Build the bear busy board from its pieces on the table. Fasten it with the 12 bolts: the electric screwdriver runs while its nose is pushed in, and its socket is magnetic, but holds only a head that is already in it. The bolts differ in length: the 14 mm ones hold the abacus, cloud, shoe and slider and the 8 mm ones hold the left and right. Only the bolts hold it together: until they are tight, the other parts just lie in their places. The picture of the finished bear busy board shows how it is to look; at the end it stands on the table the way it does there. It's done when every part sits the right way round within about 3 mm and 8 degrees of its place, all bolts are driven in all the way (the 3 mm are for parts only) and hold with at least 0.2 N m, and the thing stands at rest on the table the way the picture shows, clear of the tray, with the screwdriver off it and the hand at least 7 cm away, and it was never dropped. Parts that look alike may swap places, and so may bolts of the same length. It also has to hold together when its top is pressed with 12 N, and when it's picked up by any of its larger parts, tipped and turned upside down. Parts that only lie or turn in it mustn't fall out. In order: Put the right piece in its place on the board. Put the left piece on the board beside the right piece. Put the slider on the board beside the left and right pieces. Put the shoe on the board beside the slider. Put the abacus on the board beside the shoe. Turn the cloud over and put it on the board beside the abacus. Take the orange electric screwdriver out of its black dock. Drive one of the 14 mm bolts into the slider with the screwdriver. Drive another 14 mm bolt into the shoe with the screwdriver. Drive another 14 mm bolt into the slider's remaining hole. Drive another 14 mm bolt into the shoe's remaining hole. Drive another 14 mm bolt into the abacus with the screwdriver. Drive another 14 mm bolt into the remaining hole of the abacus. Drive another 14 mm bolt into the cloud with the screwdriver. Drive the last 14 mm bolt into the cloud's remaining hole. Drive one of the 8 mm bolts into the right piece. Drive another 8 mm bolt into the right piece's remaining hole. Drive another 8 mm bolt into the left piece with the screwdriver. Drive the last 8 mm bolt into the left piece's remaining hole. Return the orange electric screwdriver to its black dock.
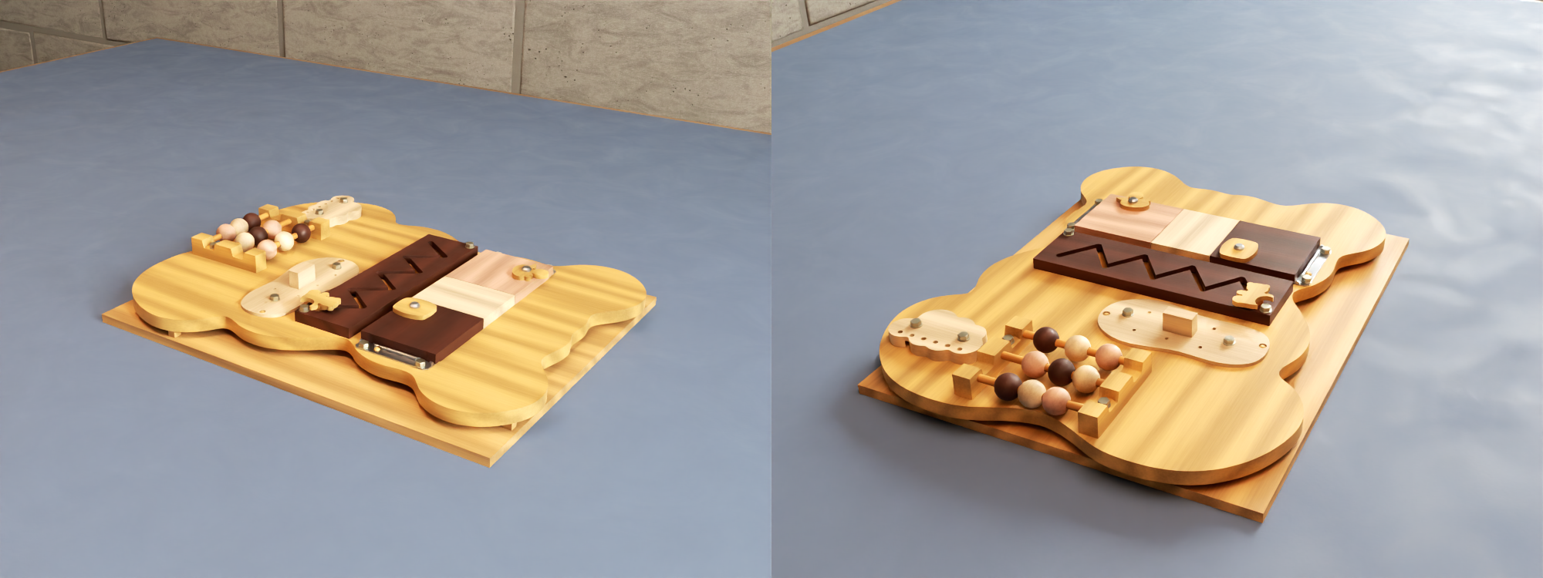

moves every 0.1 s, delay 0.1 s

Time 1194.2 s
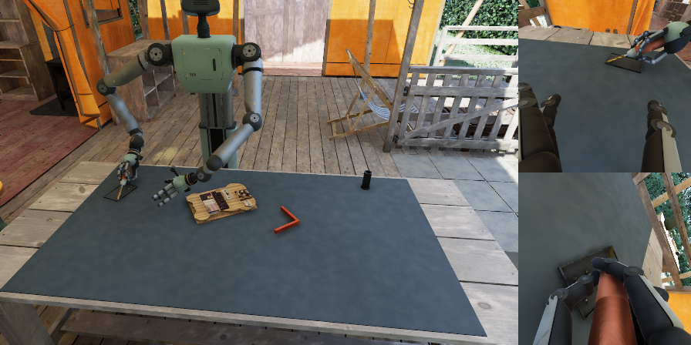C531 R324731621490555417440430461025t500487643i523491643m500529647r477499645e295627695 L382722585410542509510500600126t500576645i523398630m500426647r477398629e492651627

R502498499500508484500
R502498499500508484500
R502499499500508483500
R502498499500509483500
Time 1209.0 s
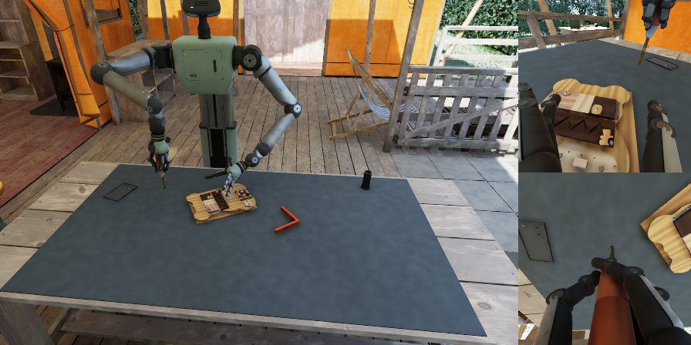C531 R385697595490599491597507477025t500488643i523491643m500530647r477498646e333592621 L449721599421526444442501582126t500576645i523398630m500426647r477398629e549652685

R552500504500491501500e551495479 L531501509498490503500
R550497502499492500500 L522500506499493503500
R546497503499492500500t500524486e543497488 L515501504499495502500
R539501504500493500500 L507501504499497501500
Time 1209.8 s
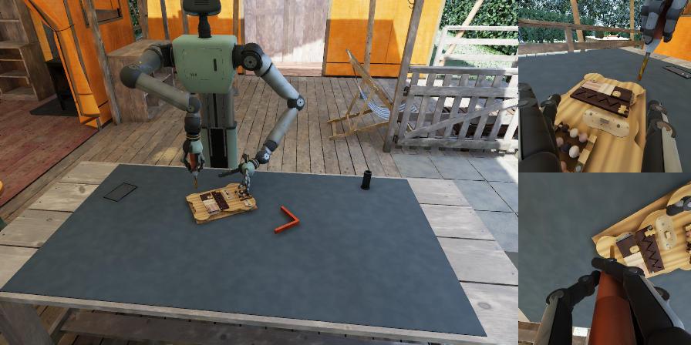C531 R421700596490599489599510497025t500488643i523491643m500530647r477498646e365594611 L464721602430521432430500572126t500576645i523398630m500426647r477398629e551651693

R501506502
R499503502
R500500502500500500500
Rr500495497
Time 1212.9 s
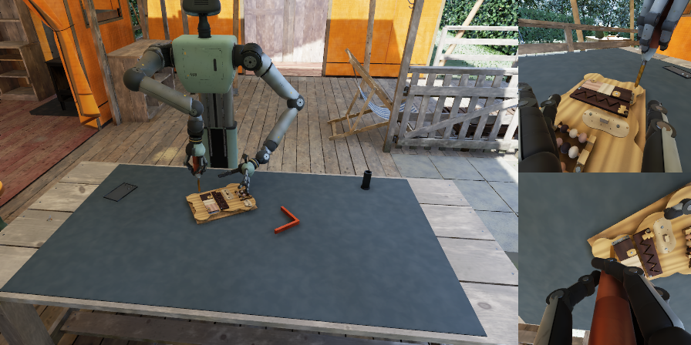C531 R422703597491599489600509498025t500488643i523491643m500530647r477498645e365595612 L464721602430521432430500572126t500576645i523398630m500426647r477398629e551651692

Rr500497499
hold
hold
Rr500496498
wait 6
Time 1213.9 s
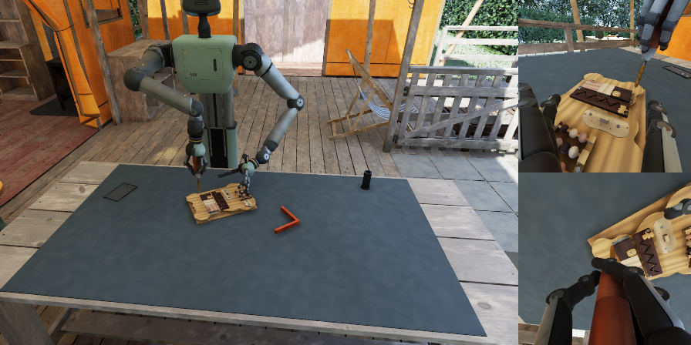C531 R422703597491599489600509498025t500488643i523491643m500530647r477498645e365595612 L464721602430521432430500572126t500576645i523398630m500426647r477398629e551651692

hold
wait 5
R503501501501500502500
R508504502501500506500
R510506503501500508500e537502500
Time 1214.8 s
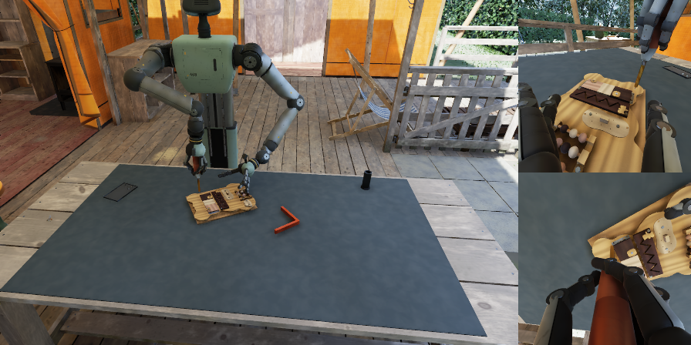C531 R423704597488599490599512498025t500488643i523491643m500530647r477498645e371596611 L463721602430521432430500572126t500576645i523398630m500426647r477398629e551651693

R510506502501500509500
R507504501500500506500e530499502
R502503502e515496501
R498502501499500500500
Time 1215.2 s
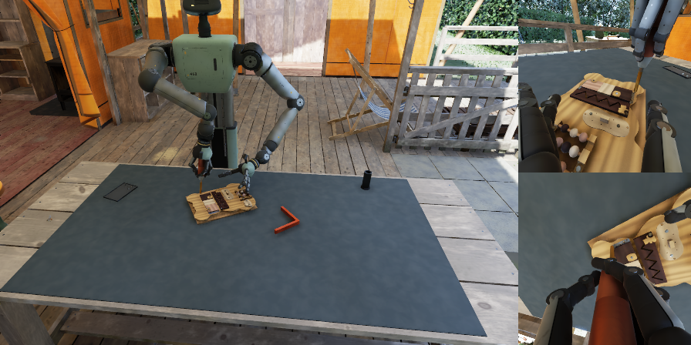C531 R427707597477597491597522498025t500488642i523491643m500530647r477498645e383596612 L464721602430521432430500572126t500576645i523398630m500426647r477398629e550650692

R498502501
R500501502
R502501501
hold
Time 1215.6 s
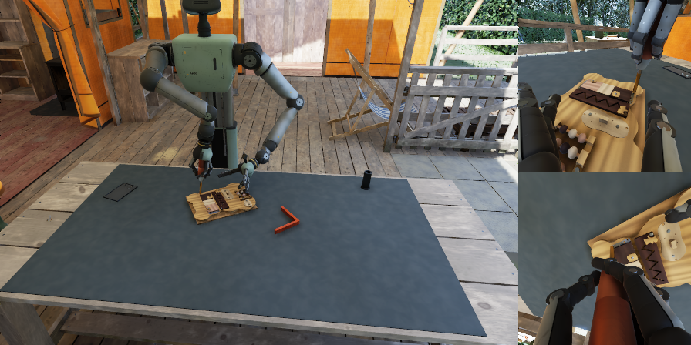C531 R427707597477597490597522498025t500488642i523491643m500530647r477498645e384596612 L463721602430521432430500572126t500576645i523398630m500426647r477398629e550650692

R500500501
hold
hold
R495500502500500497500
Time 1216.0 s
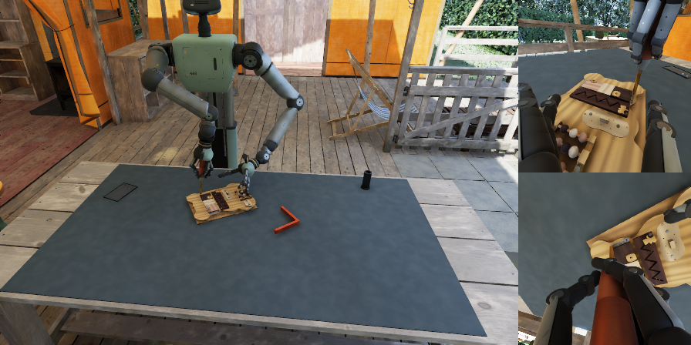C531 R427707597477597490597523498025t500488642i523491643m500530647r477498645e384596612 L464721602430521432430500572126t500576645i523398630m500426647r477398629e550650692

R491501502500500494500
R488501502500500491500
R487501501500500490500
R490501501500500492500e470505500
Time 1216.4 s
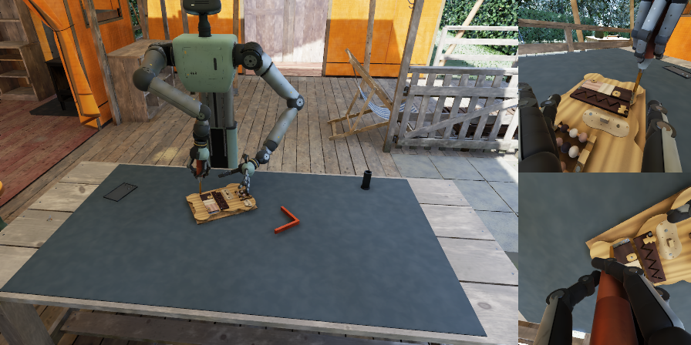C531 R423708597488599490599512498025t500488642i523491643m500530647r477498645e371595611 L464721602430521432430500572126t500576645i523398630m500426647r477398629e550650692

hold
hold
hold
R499501502 L500500501
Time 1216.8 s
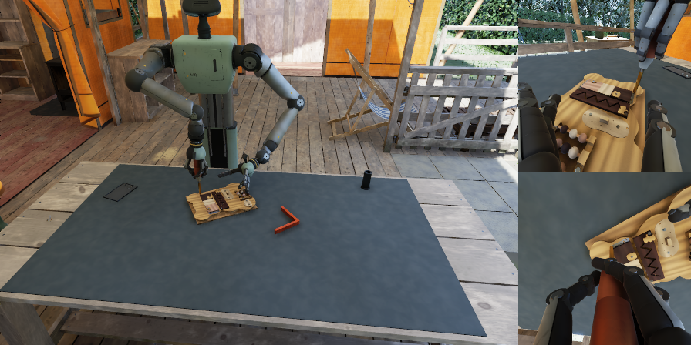C531 R422708597491599490600509498025t500488642i523491643m500530647r477498645e367596611 L464721602430521432430500572126t500576645i523398630m500426647r477398629e551651693

hold
Rm500467488
R499501501
hold
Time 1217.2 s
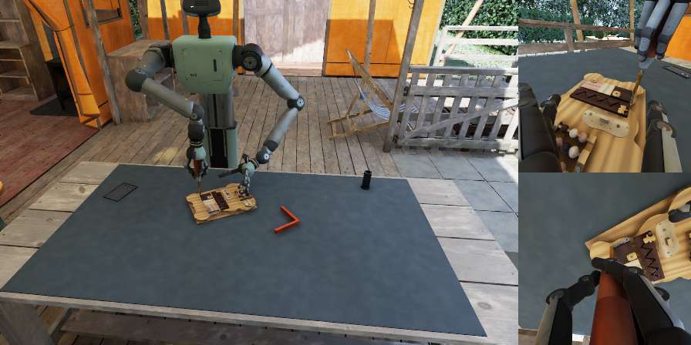C531 R422708597491599490600509498025t500488642i523491643m500530647r477498645e367596611 L464721602430521432430500572126t500576645i523398630m500426647r477398629e551651692

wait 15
Rt500523486
hold
hold
R499500501
R499499501
R498497501
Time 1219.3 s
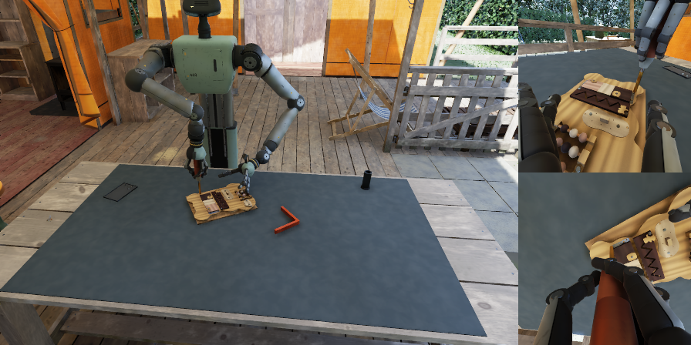C531 R422707597491599490600509498025t500488642i523491643m500530647r477498645e367596611 L464721602430521432430500572126t500576645i523398630m500426647r477398629e551651692

R499496501
R499495501
hold
hold
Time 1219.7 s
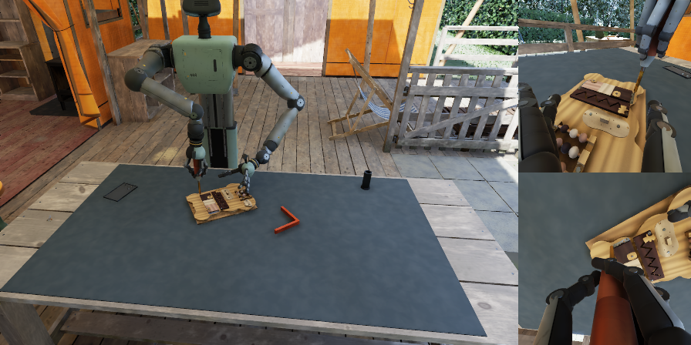C531 R422706597491599490600509498025t500488642i523491643m500530647r477498645e367596611 L464721602430521432430500572126t500576645i523398630m500426647r477398629e551651693

R500498502
hold
hold
R499498501
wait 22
R501498501500500501500
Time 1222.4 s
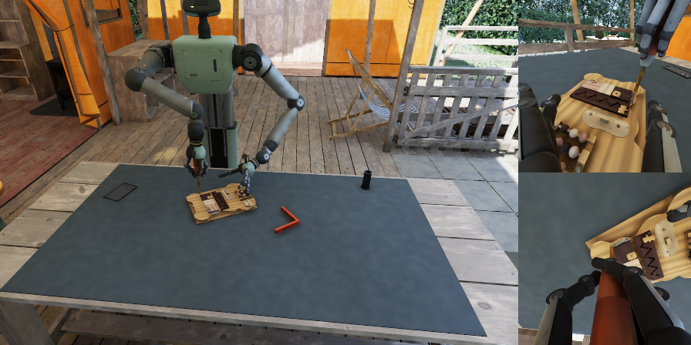C531 R422706597491599490600509498025t500488642i523491643m500530647r477498645e367596611 L464721602430521432430500572126t500576645i523398630m500426647r477398629e551651693

R505498500500500503500
R508497500500500506500
R510498500500500508500
R509499501500500508500
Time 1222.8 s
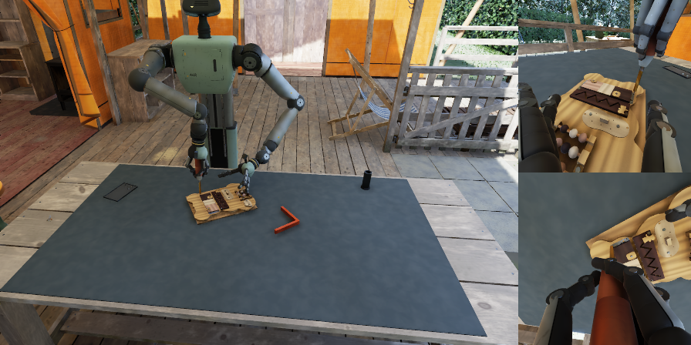C531 R425706597485598490599515498025t500488642i523491643m500530647r477498645e377596611 L464721602430521432430500572126t500576645i523398630m500426647r477398629e551651693

R504500501
R500501501
R498501501t500523487
R499500501
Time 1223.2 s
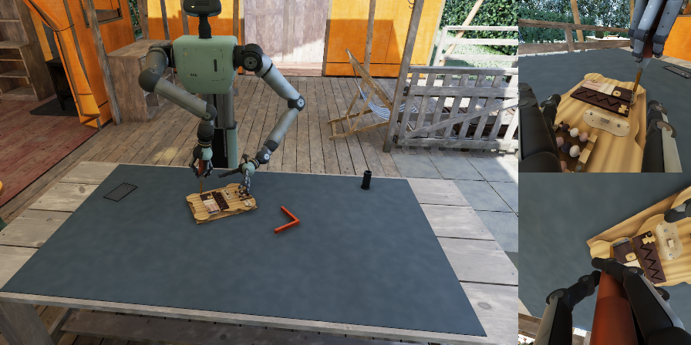C531 R427707597479597491598521498025t500488642i523491643m500530647r477498645e381597612 L464721602430521432430500572126t500576645i523398630m500426647r477398629e551651693

R501500501
hold
hold
R499498501
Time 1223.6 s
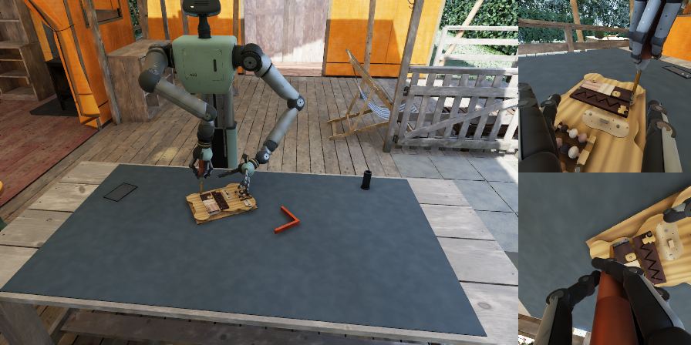C531 R427707597479597491598521498025t500488642i523491643m500530647r477498645e382597612 L464721602430521432430500572126t500576645i523398630m500426647r477398629e551651693

hold
R497499501500500498500
R494500502500500495500
R490500502499500493500
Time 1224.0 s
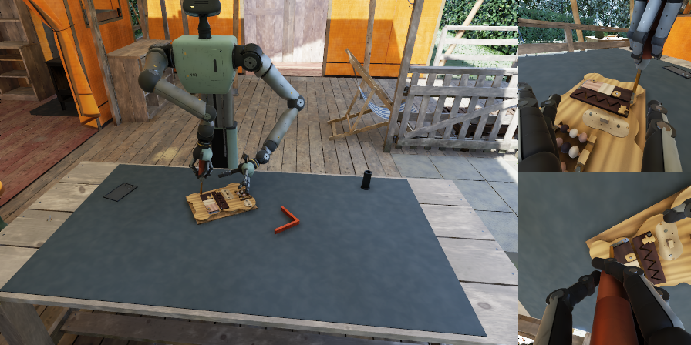C531 R426708597481598491598519498025t500488642i523491643m500530647r477498645e378597611 L464721602430521432430500572126t500576645i523398630m500426647r477398629e551651692

R488499501499500491500
R488498501500500491500
R493498501500500494500
Rr500497499
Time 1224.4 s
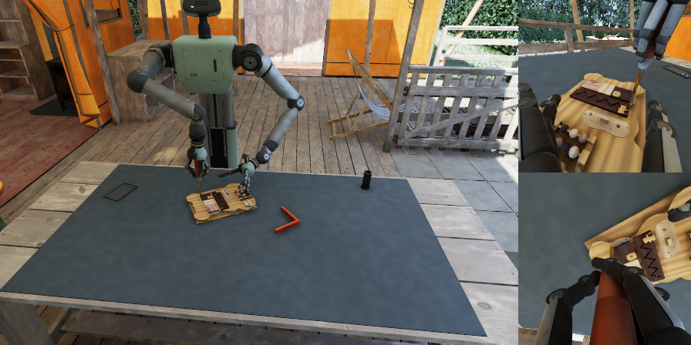C531 R422708597493599490600507498025t500488642i523491643m500530647r477498645e365597612 L464721602430521432430500572126t500576645i523398630m500426647r477398629e551651693

hold
hold
Rr500496498
hold
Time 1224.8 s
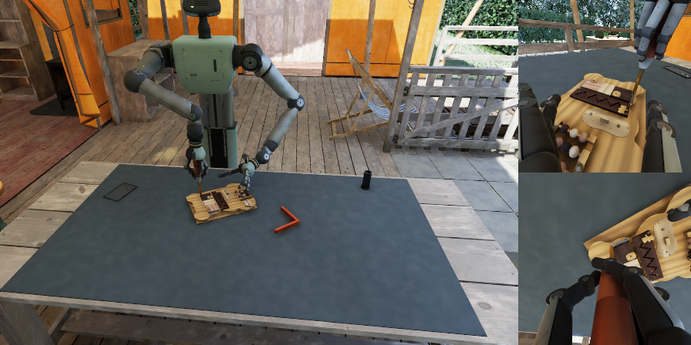C531 R422708597493599490600507498025t500488642i523491643m500530647r477499645e365597612 L464721602430521432430500572126t500576645i523398630m500426647r477398629e551651693

hold
hold
hold
hold
hold
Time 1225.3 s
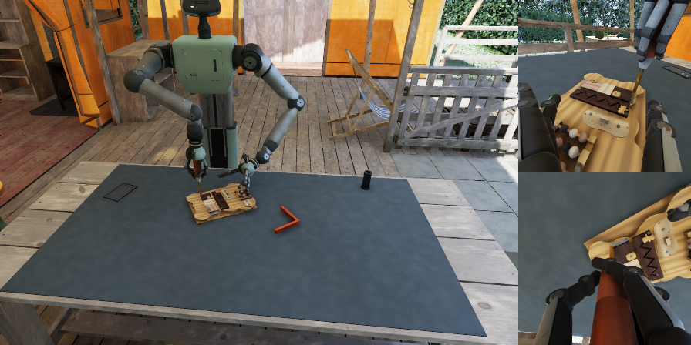C531 R422708597493599490600507498025t500488642i523491643m500530648r477498645e365597612 L464721602430521432430500572126t500576645i523398630m500426647r477398629e551651693

hold
hold
hold
hold
hold
hold
hold
hold
hold
hold
hold
hold
hold
hold
hold
hold
Rm500466488
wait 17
R499501501
R499503501
R499504502
R499505501t500522487
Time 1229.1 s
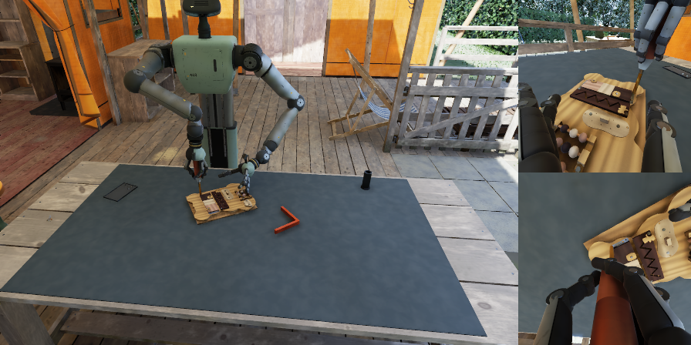C531 R422709597493599490600506498025t500488642i523491643m500530647r477498645e365598612 L464721602430521432430500572126t500576645i523398630m500426647r477398629e551651693

hold
R499502501
hold
R499503501
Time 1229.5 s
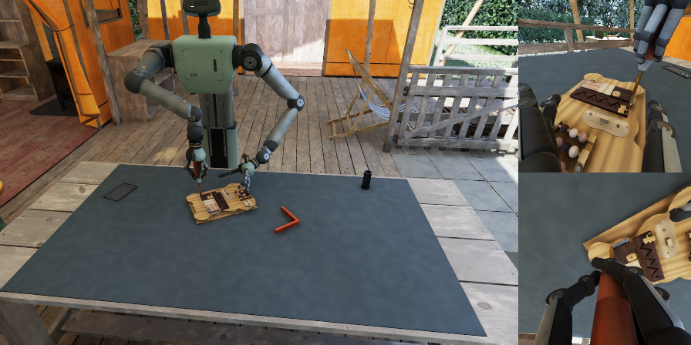C531 R422709597493599490600506498025t500488642i523491643m500530647r477498645e365598612 L464721602430521432430500572126t500576645i523398630m500426647r477398629e551651692

hold
R499503502
hold
R499503501
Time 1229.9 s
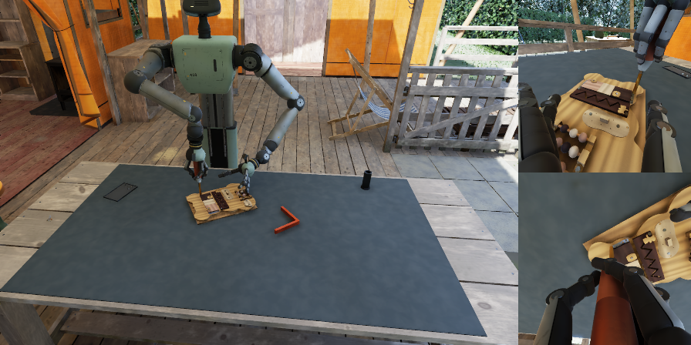C531 R422710597493599490600506498025t500488642i523491643m500530647r477498645e365598612 L464721602430521432430500572126t500576645i523398630m500426647r477398629e551651692

hold
R499503502
R499504502
hold
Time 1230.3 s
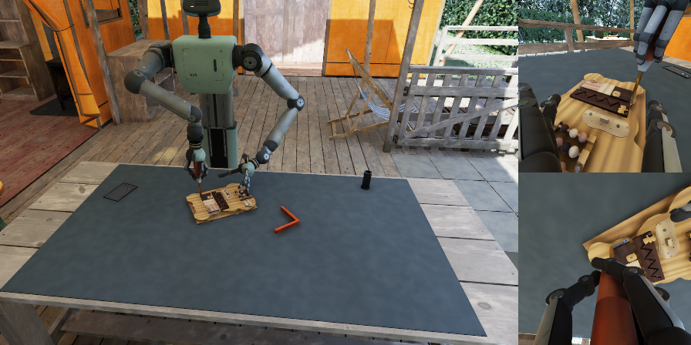C531 R422710597493599490600506498025t500488642i523491643m500530647r477498645e365599612 L464721602430521432430500572126t500576645i523398630m500426647r477398629e551651692

R499503501r500497499
hold
hold
hold
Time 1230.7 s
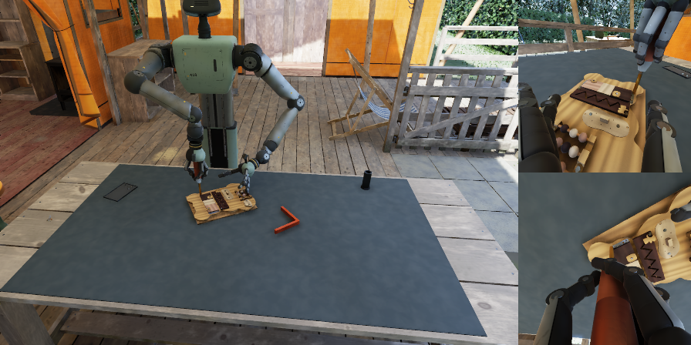C531 R422710597493599490600506498025t500488642i523491643m500530647r477498645e365599612 L464721602430521432430500572126t500576645i523398630m500426647r477398629e551651692

hold
R499504502r500496498
hold
R499503501
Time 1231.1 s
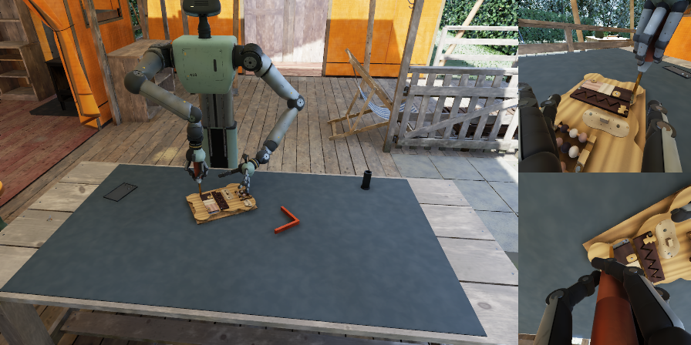C531 R422710597494599490600506498025t500488642i523491643m500530647r477498645e365599612 L464721602430521432430500572126t500576645i523398630m500426647r477398629e551651692

hold
Rr500497499
hold
R499504502
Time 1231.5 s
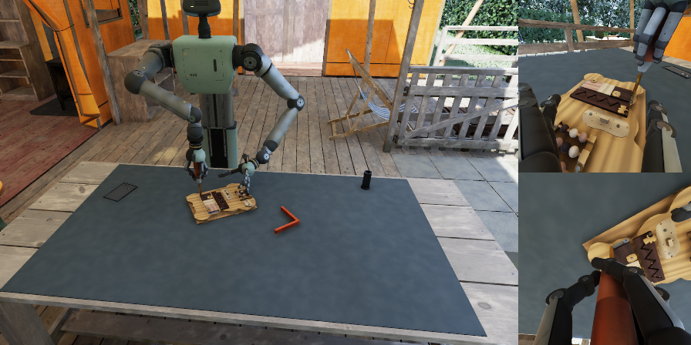C531 R422710597494599490600506498025t500488642i523491643m500530647r477498645e365599612 L464721602430521432430500572126t500576645i523398630m500426647r477398629e551651692

hold
Rr500496498
R499503501
Rm500466487
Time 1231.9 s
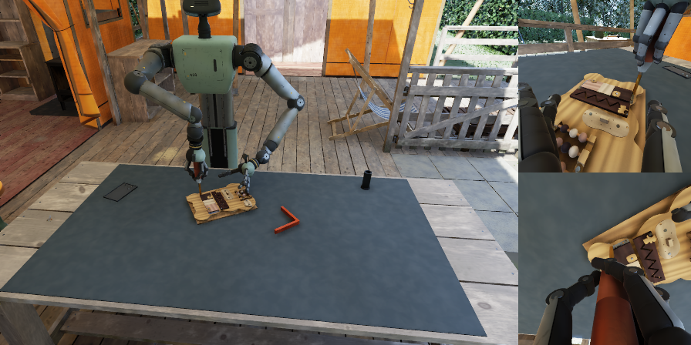C531 R422710597494599490600506498025t500488642i523490642m500531647r477498645e366599612 L464721602430521432430500572126t500576645i523398630m500426647r477398629e551651692

Rt500522488i500500501
R499504502i500499500r500497499
hold
Rr500498499
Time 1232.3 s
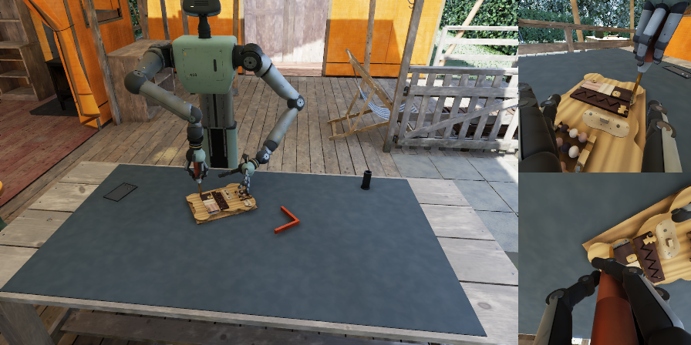C531 R422710597494599490600506498025t500488642i523491643m500530647r477498645e366599612 L464721602430521432430500572126t500576645i523398630m500426647r477398629e551651692

R499503501i500498499
hold
R499504501
hold
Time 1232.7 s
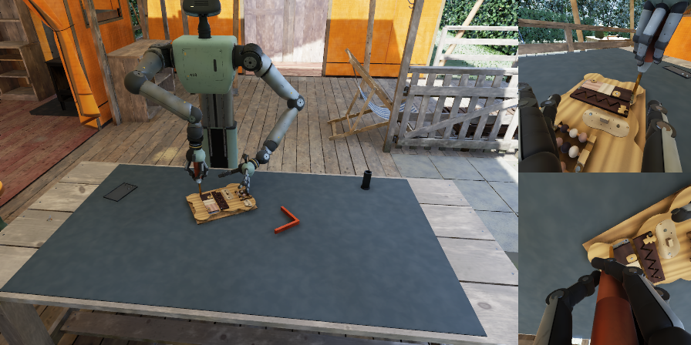C531 R422710597494599490600506498025t500488642i523491643m500530647r477498645e366599612 L464721602430521432430500572126t500576645i523398630m500426647r477398629e551651692

hold
hold
R499503501
hold
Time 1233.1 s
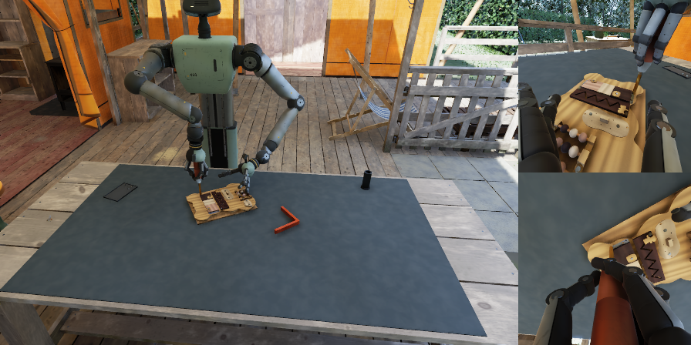C531 R422710597493599490600506498025t500488642i523491643m500530647r477498645e366599612 L464721602430521432430500572126t500576645i523398630m500426647r477398629e551651692

hold
R499504502
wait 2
R499503501
hold
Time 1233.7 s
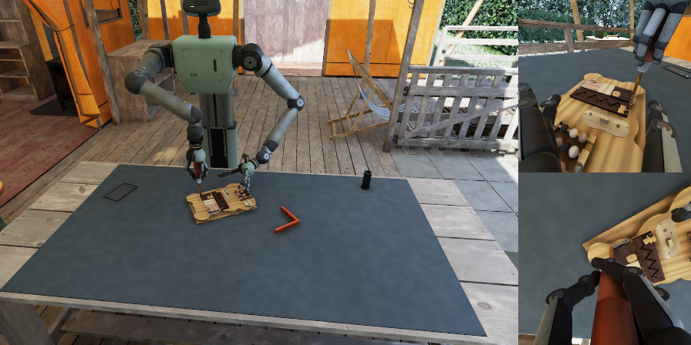C531 R422710597493599490600506498025t500488642i523491643m500530647r477498645e366599612 L464721602430521432430500572126t500576645i523398630m500426647r477398629e551651692

Ri500498498
hold
Ri500498499
Ri500499500
Re475593528
hold
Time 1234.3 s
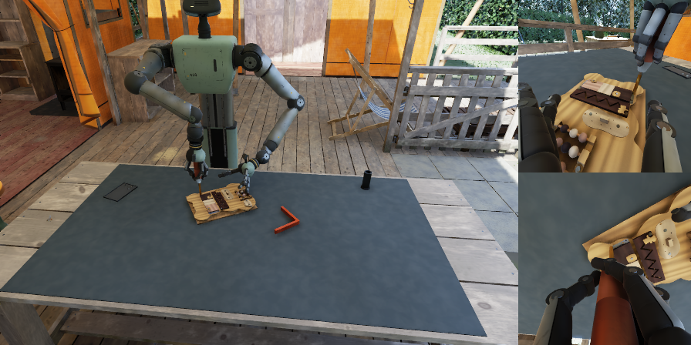C531 R424710597493599489600506498025t500487642i523490642m500529647r477497645e363607613 L464721602430521432430500572126t500576645i523398630m500426647r477398629e551651692

Rr500499500
hold
Ri500494496m500471493r500490494
Rr500489493
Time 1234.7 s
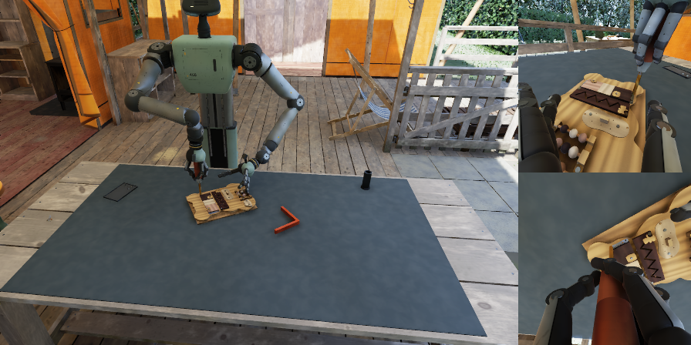C531 R423710597494599490600506498025t500488642i523490642m500530647r477497645e359622619 L464721602430521432430500572126t500576645i523398630m500426647r477398629e551651692

Rm500471492
Rt500523487i500496497r500493495
Rm500470491r500494496
Ri500497498r500494497
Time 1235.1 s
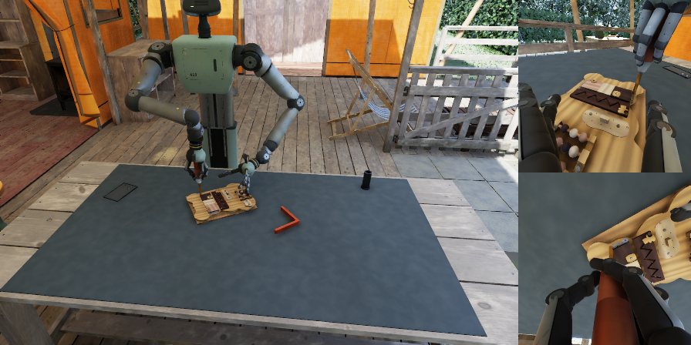C531 R423710597494599490600506498025t500488642i523490642m500530648r477496643e359622619 L464721602430521432430500572126t500576645i523398630m500426647r477398629e551651692

hold
hold
hold
Ri500497499
Rr500494497
hold
hold
hold
hold
hold
Rr500495497
hold
Rr500495498
hold
hold
Ri500497498
hold
hold
hold
Ri500498499
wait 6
Rm500469490
R498500502
R498497501e501493497
R494498501500500497500e488489497
R489501502499500492500i500498499e471490502
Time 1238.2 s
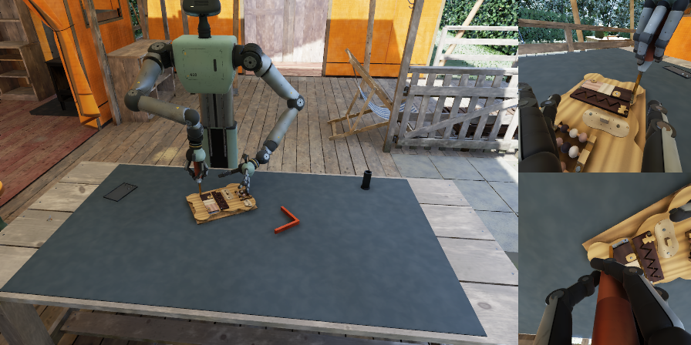C531 R422709597494599490600505498025t500488642i523490641m500530648r477496644e357619618 L464721602430521432430500572126t500576645i523398630m500426647r477398629e551651692

R484503503498500487500
R481504503498500484500r500495498
R480506504499500483500i500499500
R480506503498500483500
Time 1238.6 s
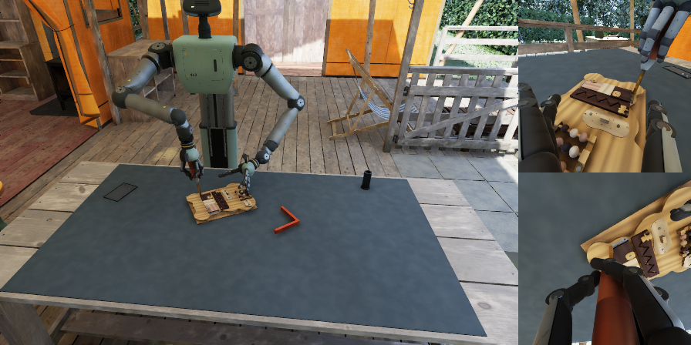C531 R416710597514598488599485498025t500488642i523490642m500530648r477497644e335620626 L464721602430521432430500572126t500576645i523398630m500426647r477398629e551651692

R483507503498500485500e456505530
R486506503499500487500i500498499
R491502503499500492500
R496496503
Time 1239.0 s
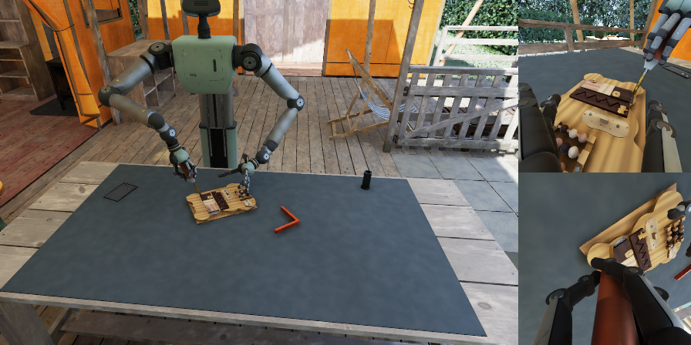C531 R410713598535593486594465498025t500488642i523490642m500530648r477497644e320622638 L464721602430521432430500572126t500576645i523398630m500426647r477398629e551651692

R499487502
R500479501
R500476501
R500477502r500496498
